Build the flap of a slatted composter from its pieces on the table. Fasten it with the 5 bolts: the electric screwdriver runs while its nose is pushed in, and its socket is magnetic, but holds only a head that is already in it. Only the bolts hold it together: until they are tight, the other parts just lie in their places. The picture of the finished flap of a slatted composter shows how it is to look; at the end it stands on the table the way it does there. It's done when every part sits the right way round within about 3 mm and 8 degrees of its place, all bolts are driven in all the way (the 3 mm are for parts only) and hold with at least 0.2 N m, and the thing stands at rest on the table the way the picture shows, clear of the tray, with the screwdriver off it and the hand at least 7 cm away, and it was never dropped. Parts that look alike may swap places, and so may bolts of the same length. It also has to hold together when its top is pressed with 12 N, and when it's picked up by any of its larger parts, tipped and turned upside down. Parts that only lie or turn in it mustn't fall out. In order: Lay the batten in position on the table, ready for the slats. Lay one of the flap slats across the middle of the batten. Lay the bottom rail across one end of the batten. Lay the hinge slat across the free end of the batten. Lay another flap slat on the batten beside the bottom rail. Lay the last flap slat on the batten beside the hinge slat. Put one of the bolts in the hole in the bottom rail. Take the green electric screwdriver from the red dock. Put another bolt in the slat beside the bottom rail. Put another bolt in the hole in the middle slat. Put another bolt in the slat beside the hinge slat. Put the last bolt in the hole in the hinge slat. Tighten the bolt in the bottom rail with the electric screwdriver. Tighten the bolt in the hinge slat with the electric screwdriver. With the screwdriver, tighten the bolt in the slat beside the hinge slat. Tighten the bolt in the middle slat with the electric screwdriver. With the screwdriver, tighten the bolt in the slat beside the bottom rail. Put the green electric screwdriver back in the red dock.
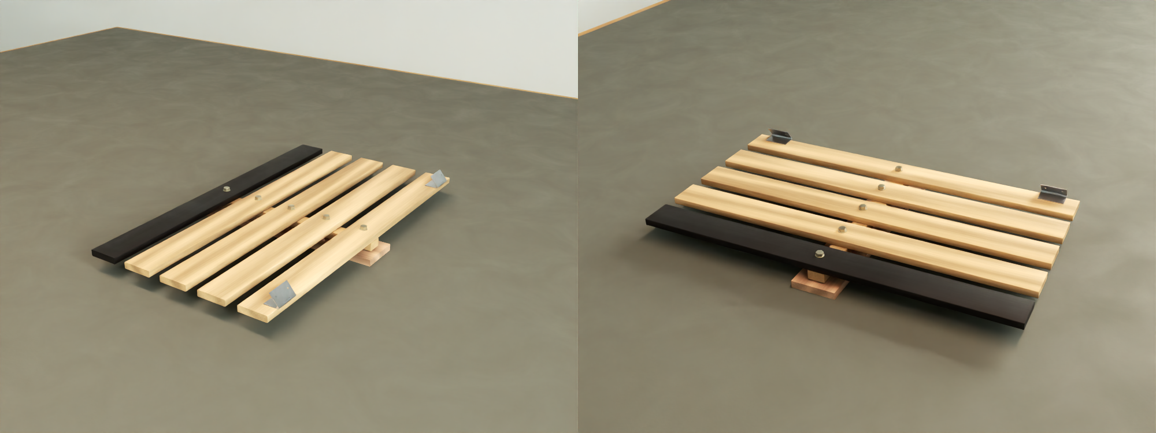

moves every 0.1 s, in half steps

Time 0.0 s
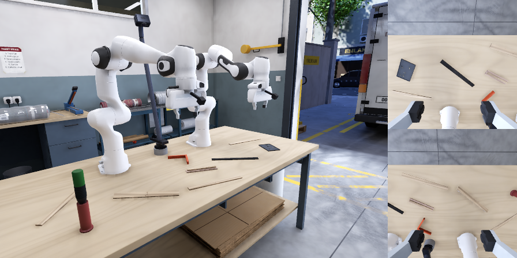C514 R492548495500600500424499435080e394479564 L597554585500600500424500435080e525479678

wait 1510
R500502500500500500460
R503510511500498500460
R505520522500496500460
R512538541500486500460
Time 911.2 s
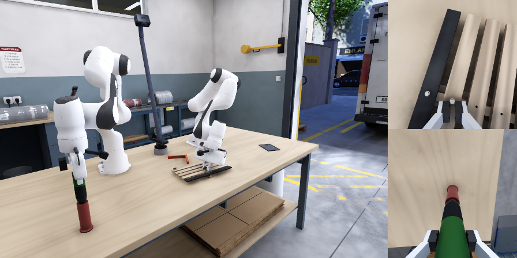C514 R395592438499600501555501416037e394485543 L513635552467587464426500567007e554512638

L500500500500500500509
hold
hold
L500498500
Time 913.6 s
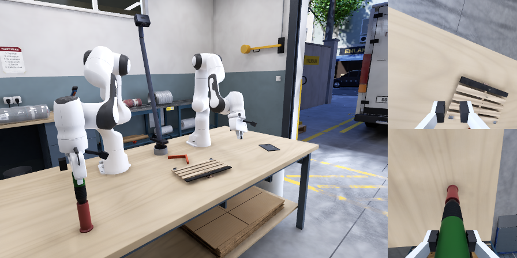C514 R395592438499600501555501416037e394485543 L569599581505592461452468419021e524480672

L561504568491434515500
L557504568488434516500
L557506568485434517500
L560508566486436519500
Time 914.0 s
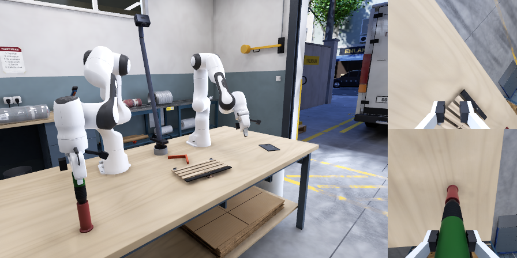C514 R395592438499600501555501416037e394485543 L582599594514589457499456410021e523479674

L564508568485436521500
L564506571483436520500
L560506570483438520500
L556508565482438522500
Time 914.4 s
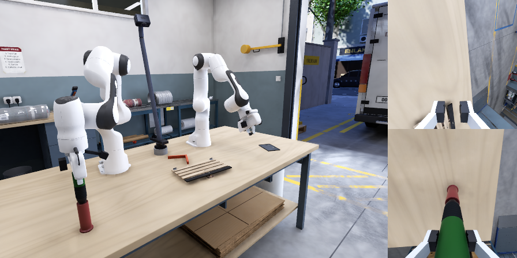C514 R395592438499600501555501416037e394485543 L595600609521586453545449427021e525479676

L553512566480438521500
L553516570478438520500
L552520572477438521500
L552522575477438521500
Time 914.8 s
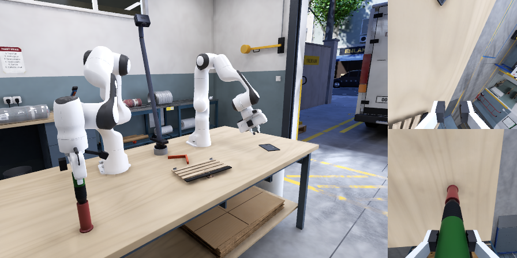C514 R395592438499600501555501416037e394485543 L606603623530582452578450464021e531480678

L550522576477440521500
L546522578476440520500
L544522577474440519500
L543526579473438516500
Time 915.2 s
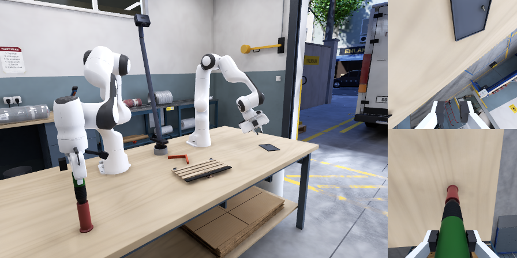C514 R395592438499600501555501416037e394485543 L615608639540579453591460510021e537481681

L543528579473438516500
L540530579472440515500
L537530581470440514500
L534532582468440513500
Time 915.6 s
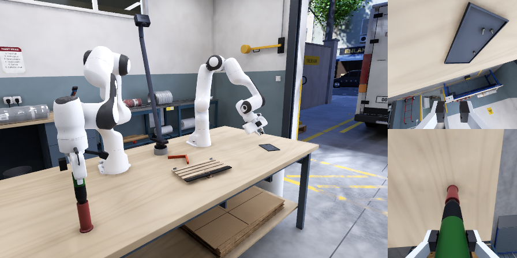C514 R395592438499600501555501416037e394485543 L624614655551575458580477556021e545483686

L536538579468442510500e545518537
L538546575469446509500
L538554561475460506500
L536558544486478503500
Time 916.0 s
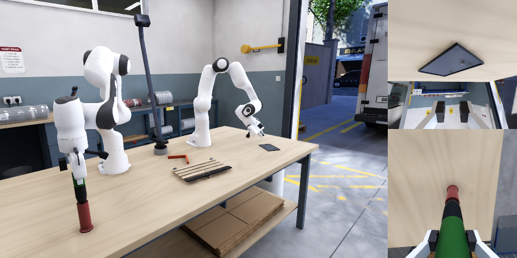C514 R395592438499600501555501416037e394485543 L632623670561570463553498585021e556488693

L528554520494492501500
L518540504498498499500
L509522496
hold
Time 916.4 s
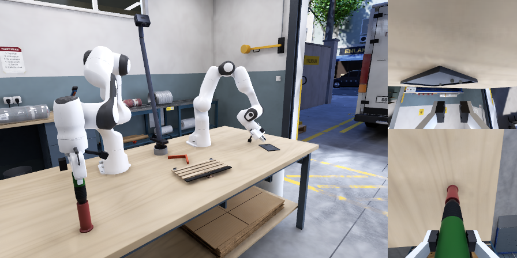C514 R395592438499600501555501416037e394485543 L636632673562569464550500587021e565494696

L499500497
hold
hold
hold
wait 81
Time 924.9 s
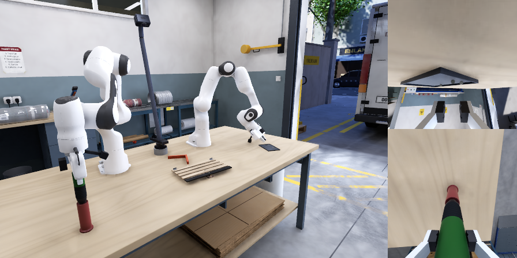C514 R395592438499600501555501416037e394485543 L636632673562569464550500587021e565494695

L503502499500502500494
L507510497500506500500
L510518495500510500500
L511526493500514500500
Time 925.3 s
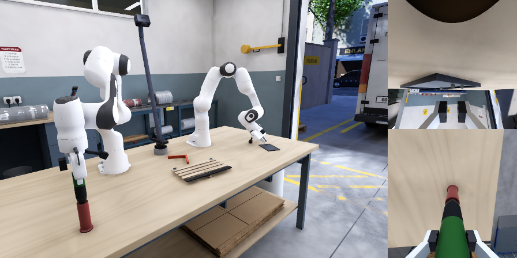C514 R395592438499600501555501416037e394485543 L637635672560569461555500584015e567496696

L511528493500516500500
L508524495
L504514498
L503506499
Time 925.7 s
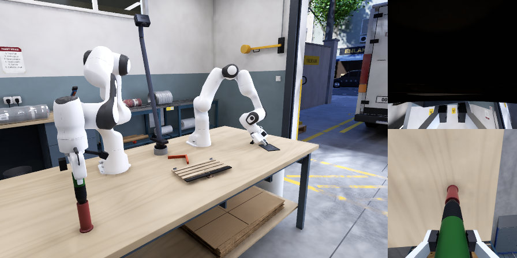C514 R395592438499600501555501416037e394485543 L639639671558569457559500580015e571500697

hold
L502502501
L500500500500500500486
L500500500
hold
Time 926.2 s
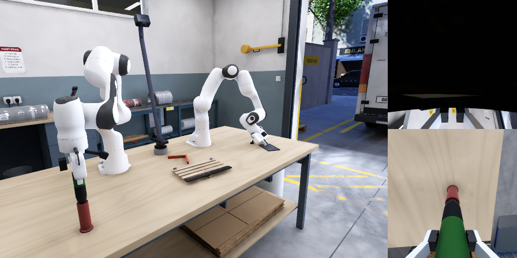C514 R395592438499600501555501416037e394485543 L639639671558569457559500580007e571500697

hold
hold
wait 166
L500490500e494496506
L501476498
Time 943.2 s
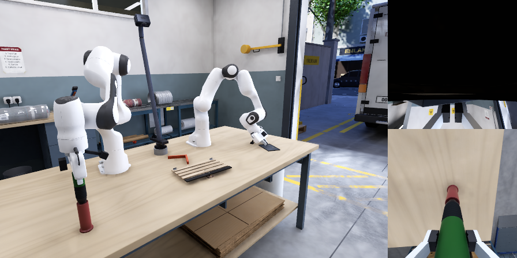C514 R395592438499600501555501416037e394485543 L639638671558569457559500581007e571500697

L495456492503504499500
L483440482506510499500
L467438466518526494500
L456446449530544490500
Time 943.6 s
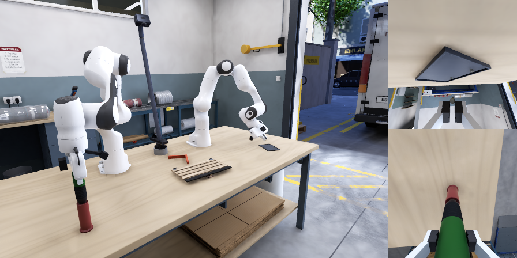C514 R395592438499600501555501416037e394485543 L635626666554571456569492572007e562492694

L451460439533556488500
L450468436535560486500
L449476438535560486500
L447478437533562485500
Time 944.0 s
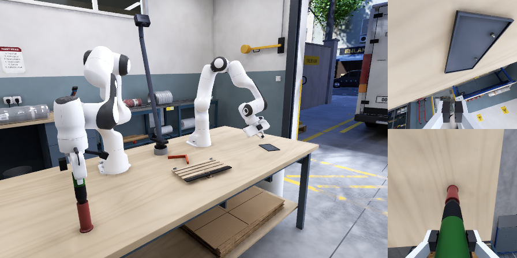C514 R395592438499600501555501416037e394485543 L624620653543578453590470532007e552486687

L446484436531562484500
L446484436529562483500
L445484433527562484500
L446482431525564483500
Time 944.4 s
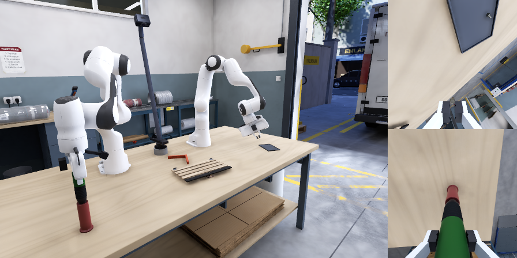C514 R395592438499600501555501416037e394485543 L613616640531583453589457482007e545483681

L442488431525564483500
L442488434523564481500
L443490432523564481500
L445488429521564482500
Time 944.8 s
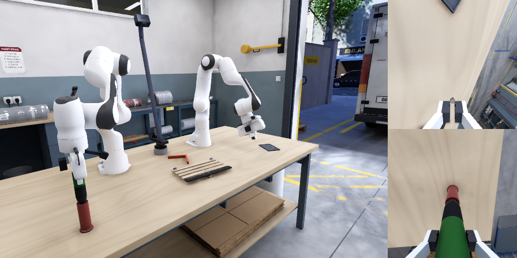C514 R395592438499600501555501416037e394485543 L601614625520587455563453438007e538482677

L445490426521564482500
L444490430519564481500
L443492429519564481500
L442494431516564482500
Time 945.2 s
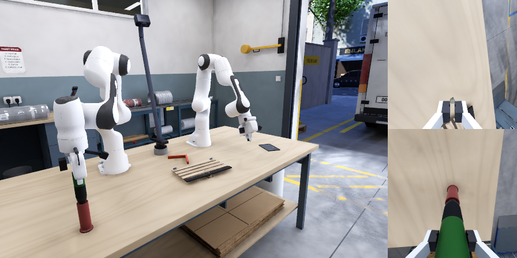C514 R395592438499600501555501416037e394485543 L589612611512591461521459411007e534481673

L436496432516566482500
L430496438513568482500
L427494439513568482500
L427494443512568484500
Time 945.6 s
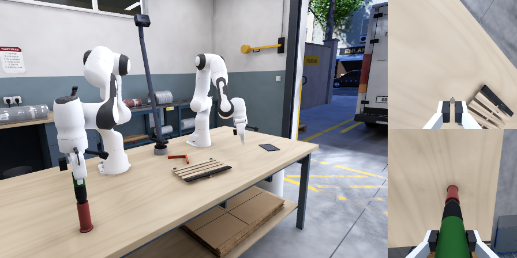C514 R395592438499600501555501416037e394485543 L574612598506594467471470409007e530481671

L425498446511568486500
L426502449508568486500
L424506453508568486500
L422512454507568488500
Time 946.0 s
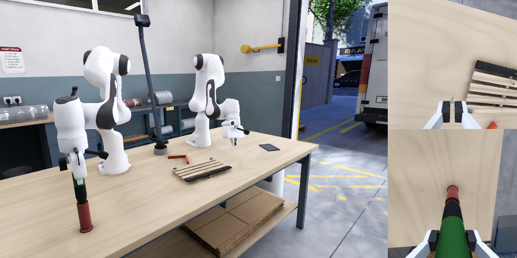C514 R395592438499600501555501416037e394485543 L559612588501596472428481433007e527481669

L420514455507570488500
L422514454506570490500e514510478
L424510453505570492500
L427510455505568492500
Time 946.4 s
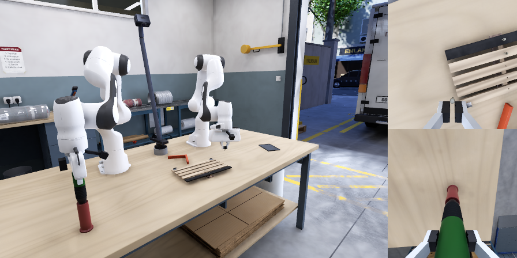C514 R395592438499600501555501416037e394485543 L542615579496597478403491477007e529483664

L425508454503570492500
L422508454501570491500
L421508456501570494500
L420510458501570494500
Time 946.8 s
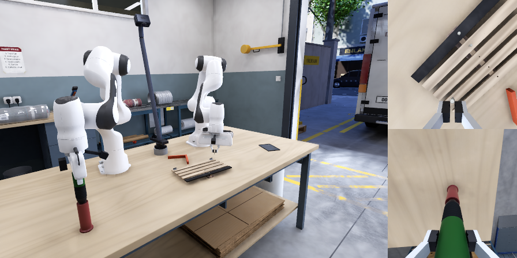C514 R395592438499600501555501416037e394485543 L526616569492598483404497528007e531486658

L423514457500568496500
L420522455499568494500
L430536461498552496500
L444552470498530499500
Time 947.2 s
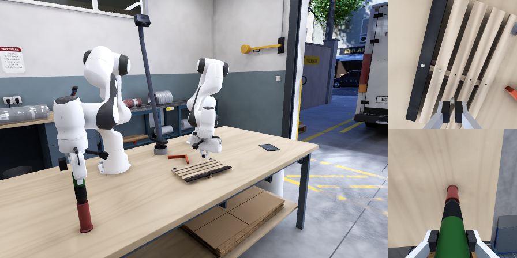C514 R395592438499600501555501416037e394485543 L511622561489599488424500565007e533492648

L468554483499512502500
L486544492
L498526499
L500512500
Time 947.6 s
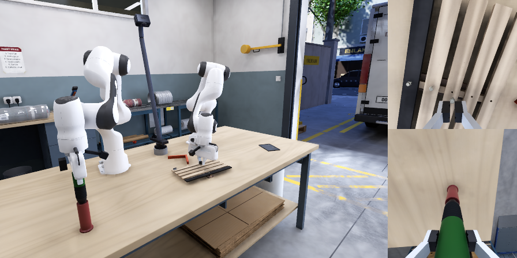C514 R395592438499600501555501416037e394485543 L508630559488598488426500568007e534498640

hold
hold
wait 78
L502504501
L502510501
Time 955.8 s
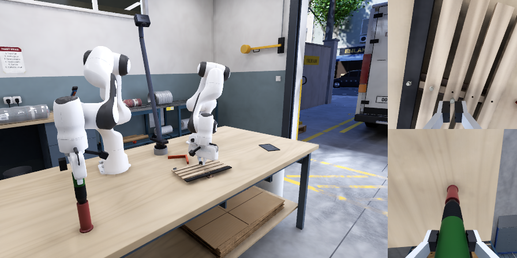C514 R395592438499600501555501416037e394485543 L508630559488598487426500567007e534498640

L502514501
L501512503
L501510503
L500508500
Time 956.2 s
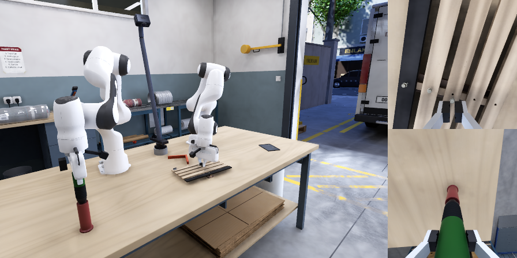C514 R395592438499600501555501416037e394485543 L508633560488598487426500567007e534500639

L499506497
L499504497
L500504500496500502500
L500502500492500505500
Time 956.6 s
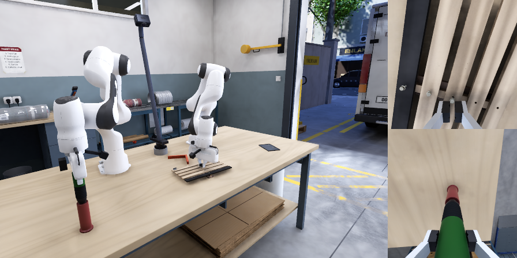C514 R395592438499600501555501416037e394485543 L508634559487598487426500567007e534501638

L500502500488500511500
L500502500483500516500
L501504503481500519500
L501502503478500520500
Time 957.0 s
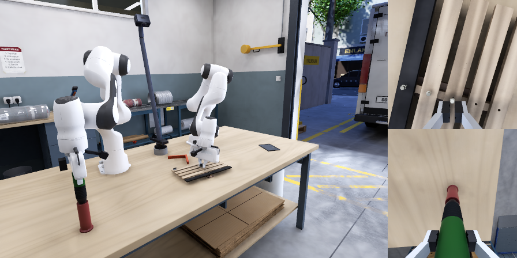C514 R395592438499600501555501416037e394485543 L508634560478595476426500568007e540503638

L502502501478500520500
L502502501481500519500
L502502501486500515500
hold
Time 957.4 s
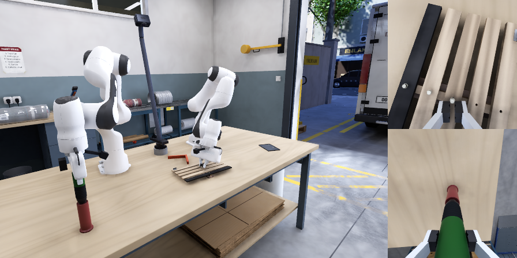C514 R395592438499600501555501416037e394485543 L508634560468588465426500568007e551508639

hold
hold
L500500500
hold
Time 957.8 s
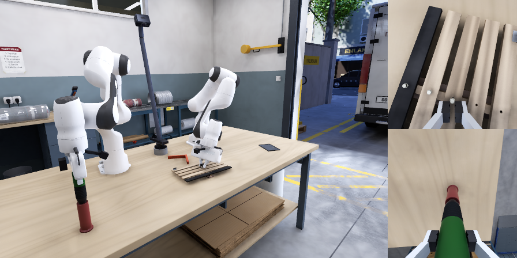C514 R395592438499600501555501416037e394485543 L508635560467587464426500567007e552509639

hold
hold
hold
hold
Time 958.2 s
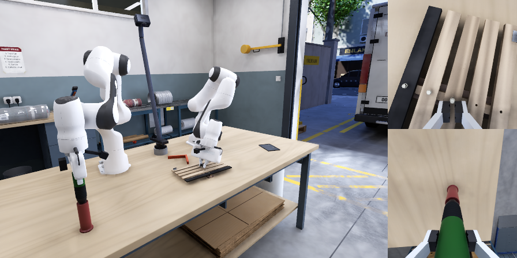C514 R395592438499600501555501416037e394485543 L508635560467587464426500568007e552509639

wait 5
L500502500
L500502500499500502500
hold
L501502503
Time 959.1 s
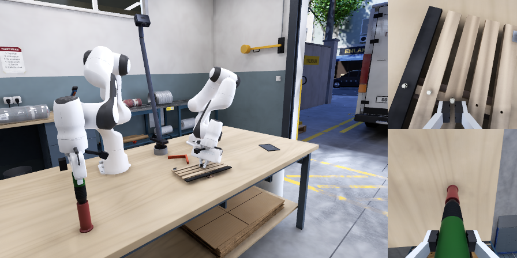C514 R395592438499600501555501416037e394485543 L508635560466587463426500567007e552509639

hold
hold
L500500500
hold
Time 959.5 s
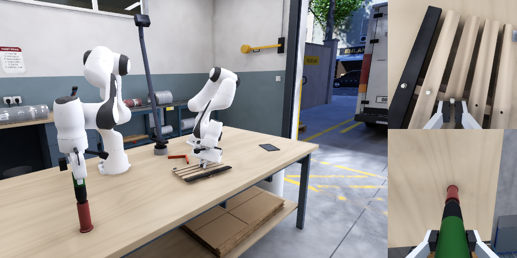C514 R395592438499600501555501416037e394485543 L508635560466587463426500568007e552510639

hold
hold
hold
hold
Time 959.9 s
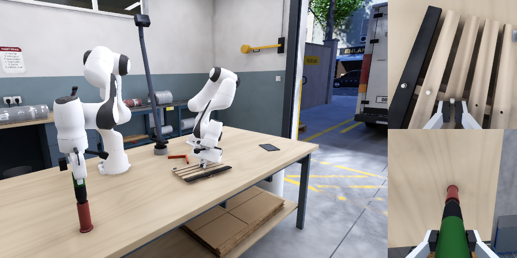C514 R395592438499600501555501416037e394485543 L508635560466587463426500568007e552510639

hold
hold
hold
hold
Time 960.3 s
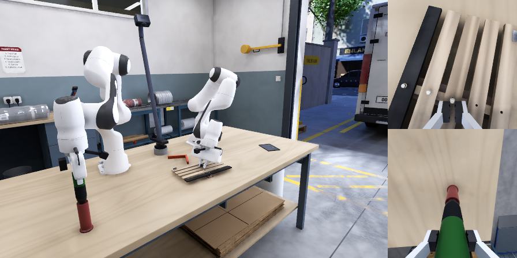C514 R395592438499600501555501416037e394485543 L508635560466587463426500568007e552510639

hold
hold
hold
hold
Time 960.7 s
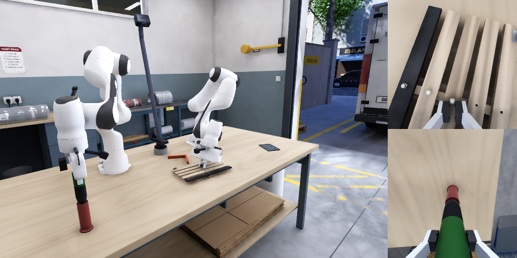C514 R395592438499600501555501416037e394485543 L508635560466587463426500568007e552509639

hold
hold
hold
hold
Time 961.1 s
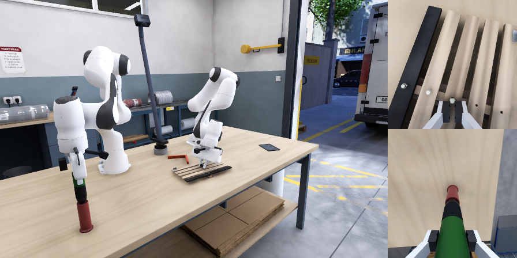C514 R395592438499600501555501416037e394485543 L508635560466587463426500568007e552509639

hold
hold
hold
hold
